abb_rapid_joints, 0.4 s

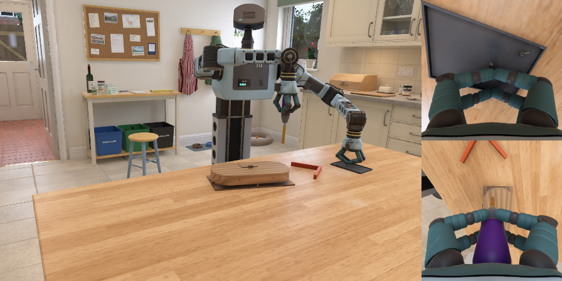R joints 101 15 -95 73 100 -91 62, 532 -40 1014, 1 -1 -100, 100 -9 1, 6, tips 19 -10 108, 19 12 108, -19 14 109, -19 -13 108. L joints 39 52 -52 83 63 -80 57, 492 341 759, 1 -2 -100, -83 -56 0, 0, tips 18 9 108, 19 -3 107, -19 -6 107, -19 6 109. Torso joints 685. Base. Camera 1640 -727 1228, -92 31 -25, 32 95 2
T_ROB_R: MoveAbsJ [101.4,15.0,-95.1,72.6,100.2,-91.1,62.2], vmax, fine, tool0;
T_ROB_R: g_MoveTo 6.1;
T_ROB_R: Set_thumb [18.6,-10.5,107.6];
T_ROB_R: Set_index [18.6,11.8,107.9];
T_ROB_R: Set_middle [-18.6,14.4,108.6];
T_ROB_R: Set_ring [-18.6,-12.8,108.0];
T_ROB_L: MoveAbsJ [39.1,51.8,-51.8,83.0,62.5,-80.2,57.1], vmax, fine, tool0;
T_ROB_L: g_MoveTo 0.0;
T_ROB_L: Set_thumb [18.4,8.6,107.7];
T_ROB_L: Set_index [18.6,-2.6,106.6];
T_ROB_L: Set_middle [-18.6,-6.1,106.7];
T_ROB_L: Set_ring [-18.6,5.7,109.4];
Set_torso [684.7];
Set_base [0.0,0.0,0.0];

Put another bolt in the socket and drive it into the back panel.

T_ROB_R: MoveAbsJ [101.5,15.0,-95.1,72.6,100.2,-91.2,62.2], vmax, fine, tool0;
T_ROB_R: g_MoveTo 0.0;
T_ROB_R: Set_thumb [18.6,-1.3,99.9];
T_ROB_R: Set_index [18.6,-2.8,95.2];
T_ROB_R: Set_middle [-18.6,-2.3,94.7];
T_ROB_R: Set_ring [-18.6,3.0,94.9];
T_ROB_L: MoveAbsJ [39.1,52.1,-51.5,83.6,62.7,-80.6,57.3], vmax, fine, tool0;
T_ROB_L: Set_thumb [18.4,6.0,106.5];
T_ROB_L: Set_index [18.6,0.0,105.6];
T_ROB_L: Set_middle [-18.6,-1.6,105.3];
T_ROB_L: Set_ring [-18.6,-0.9,105.0];
